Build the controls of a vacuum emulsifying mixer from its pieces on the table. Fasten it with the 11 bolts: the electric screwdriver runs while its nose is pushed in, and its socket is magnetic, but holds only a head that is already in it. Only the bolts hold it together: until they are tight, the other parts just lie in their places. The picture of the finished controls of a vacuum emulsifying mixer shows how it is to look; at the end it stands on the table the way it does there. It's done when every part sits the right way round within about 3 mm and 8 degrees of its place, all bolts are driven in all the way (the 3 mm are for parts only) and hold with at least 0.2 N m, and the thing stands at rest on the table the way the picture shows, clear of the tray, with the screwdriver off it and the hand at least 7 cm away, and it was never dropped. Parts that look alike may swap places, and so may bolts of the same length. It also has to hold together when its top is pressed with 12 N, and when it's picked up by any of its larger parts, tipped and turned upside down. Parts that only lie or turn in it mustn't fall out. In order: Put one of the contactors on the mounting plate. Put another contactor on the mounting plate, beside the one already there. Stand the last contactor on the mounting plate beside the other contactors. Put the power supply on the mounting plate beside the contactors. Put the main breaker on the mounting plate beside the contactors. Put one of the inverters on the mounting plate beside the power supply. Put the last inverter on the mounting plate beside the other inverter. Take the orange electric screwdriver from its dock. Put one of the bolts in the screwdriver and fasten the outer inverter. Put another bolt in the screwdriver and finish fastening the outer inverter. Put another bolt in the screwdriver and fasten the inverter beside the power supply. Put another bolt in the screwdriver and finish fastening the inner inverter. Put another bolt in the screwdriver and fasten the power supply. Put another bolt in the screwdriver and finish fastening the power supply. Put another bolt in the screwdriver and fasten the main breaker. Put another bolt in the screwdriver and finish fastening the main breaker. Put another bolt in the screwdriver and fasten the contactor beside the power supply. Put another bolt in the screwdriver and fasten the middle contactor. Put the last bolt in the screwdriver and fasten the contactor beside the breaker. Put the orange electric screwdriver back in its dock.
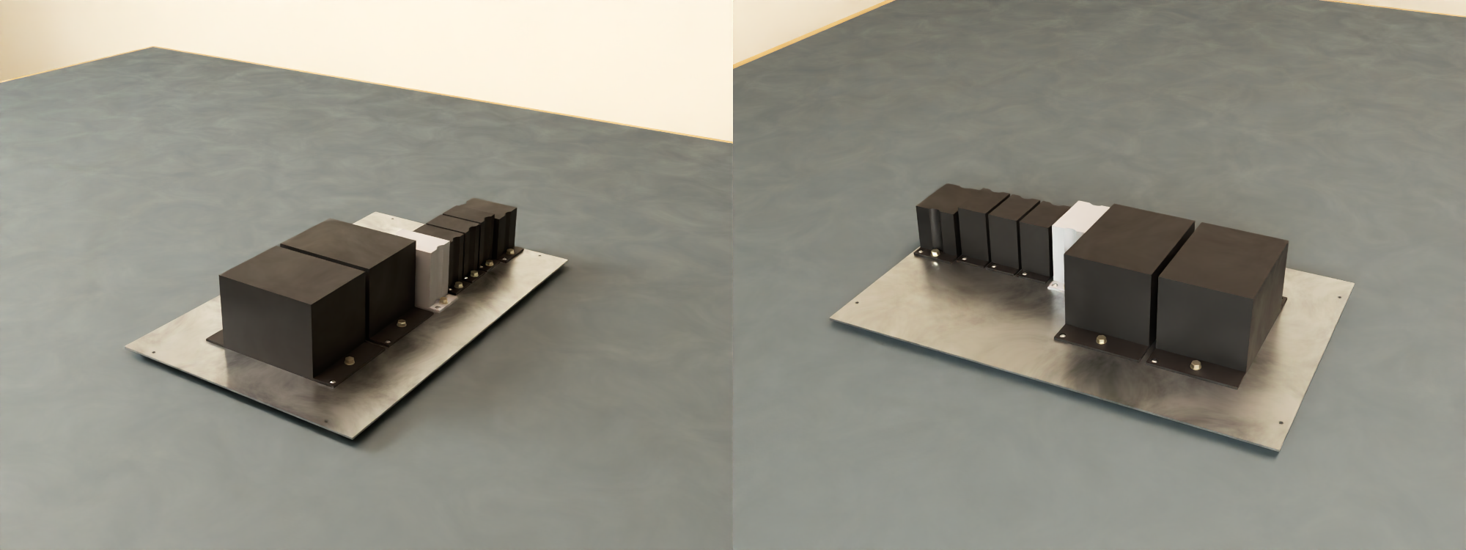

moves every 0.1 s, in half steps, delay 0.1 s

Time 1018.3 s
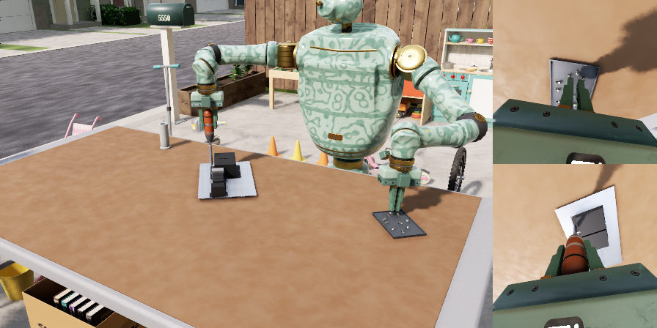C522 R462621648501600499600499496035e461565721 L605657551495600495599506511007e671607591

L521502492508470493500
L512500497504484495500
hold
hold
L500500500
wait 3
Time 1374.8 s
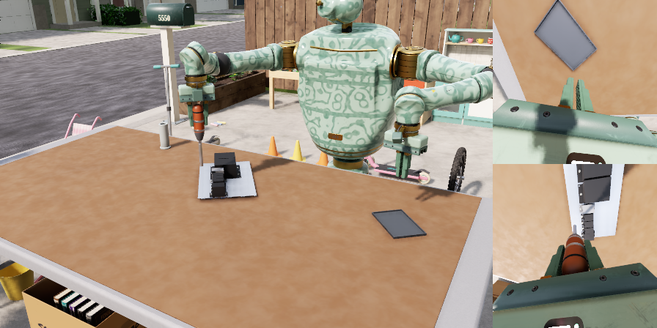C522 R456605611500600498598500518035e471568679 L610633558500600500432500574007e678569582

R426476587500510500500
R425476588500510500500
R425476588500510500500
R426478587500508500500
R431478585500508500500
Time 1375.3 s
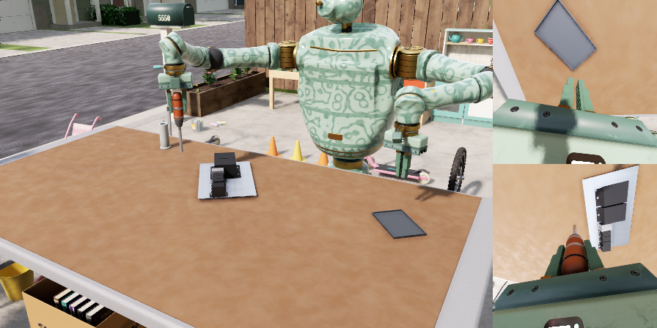C522 R436599633500600498600500509035e464565696 L610632558500600500432500574007e678569582

R433476586500510500500
R433476586500510500500
R433474586502510501500
R434474584502510501500
R441476574500508500500
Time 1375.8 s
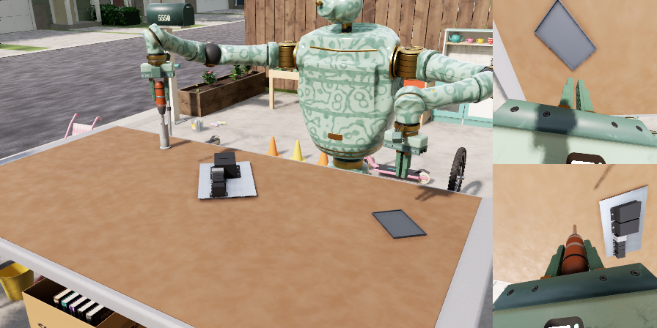C522 R418594655501600498600499501035e462563708 L610632558500600500432500574007e678569582

R448480564499506502500
R461486546501504503500
R476490528502504501500
R490494513
R497496505
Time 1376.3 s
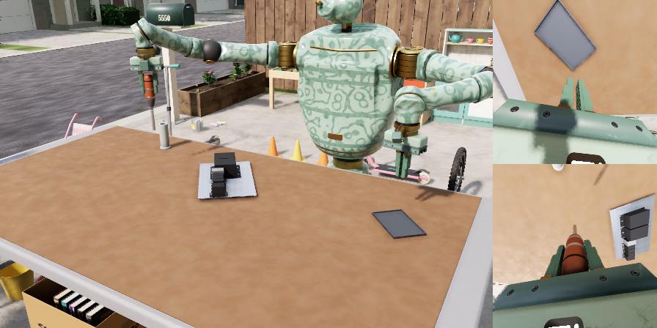C522 R407591667501600498600499496035e462560709 L610632558500600500432500574007e678569582

hold
hold
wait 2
B500500496
B500500484
B501500466
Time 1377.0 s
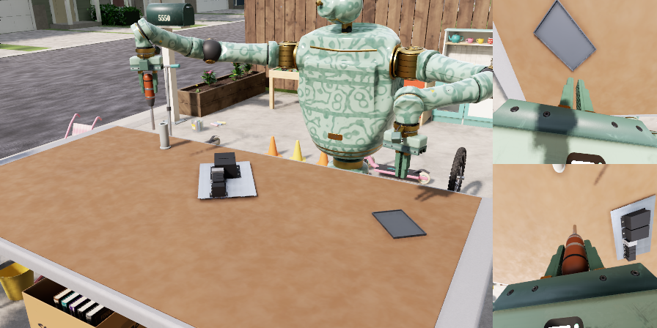C522 R407590669500600499600500495035e462560710 L609633558500600500433500574007e677569582

B501501449
B501501440
B501501438
B501501444
B501500458
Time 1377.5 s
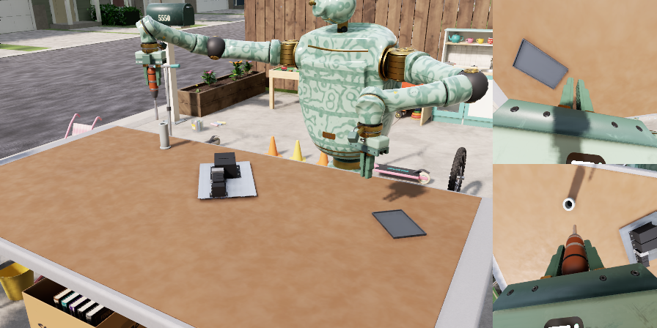C522 R404591706500600498597499476035e465560733 L581632559500600500448500586007e655569570

B501500476
hold
hold
hold
hold
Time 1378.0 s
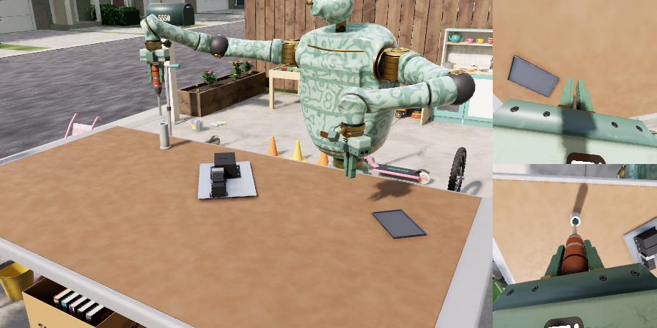C522 R405590718500600498596500471035e468560744 L573633560500600500453500589007e644569566

hold
hold
hold
hold
hold
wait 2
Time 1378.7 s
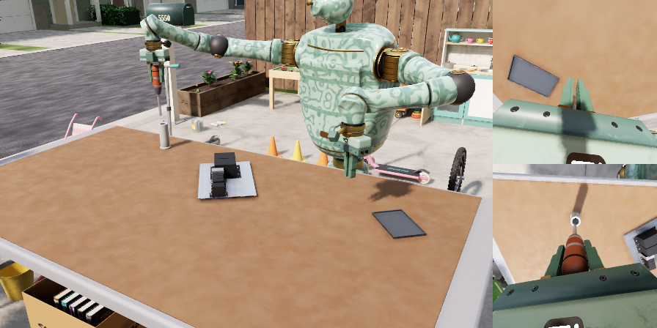C522 R404591718500600498596499471035e468560744 L572632560500600500453500588007e644569566

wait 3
R505496503
R508496506
R510502507
R509514504
R505522503
R504520502
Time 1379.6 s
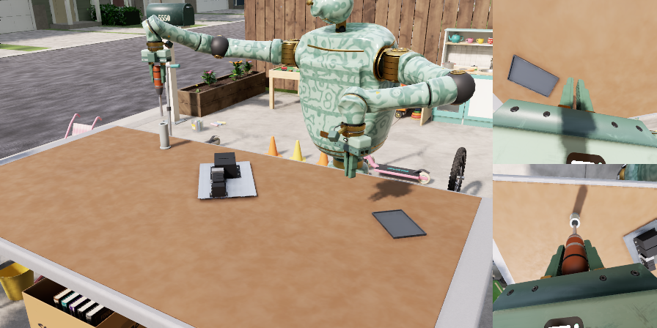C522 R406592719500600498596500471035e469561747 L573632560500600500453500589007e644569566

R504512502
R502502501499500502500
hold
hold
hold
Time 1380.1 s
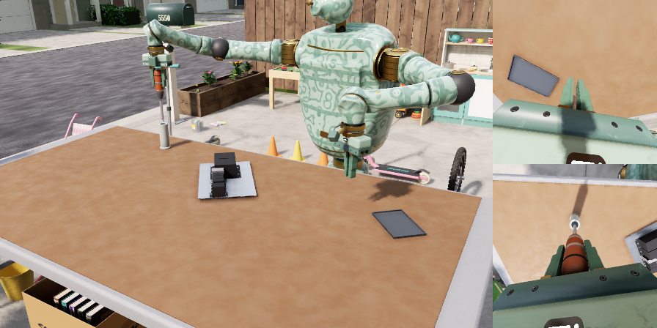C522 R406596719499600498596500471035e469563749 L572632560500600500453500589007e644569566

hold
R502496501
hold
R502500501
R500510500
R500522500
R500534500
R500546500
R500560500
